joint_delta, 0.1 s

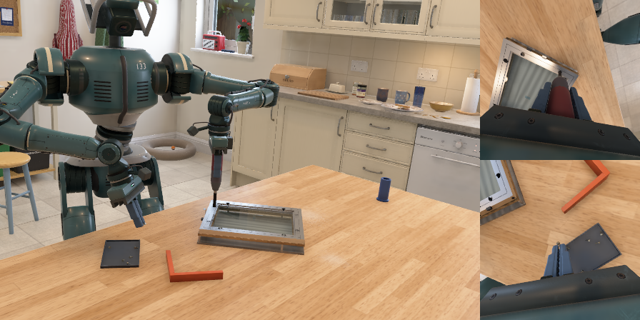R joints 70 33 -90 98 -112 60 20, 476 -46 80, 19 32 -93, 75 -65 -7, 2. L joints 80 61 -87 124 83 -88 -47, 367 234 167, 0 0 -100, -94 34 0, 35. Torso joints 401. Base. Camera 1623 -395 614, -84 47 -28, 47 88 7

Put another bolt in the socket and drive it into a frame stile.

R498505502515508467418498 L495501497498493508498466
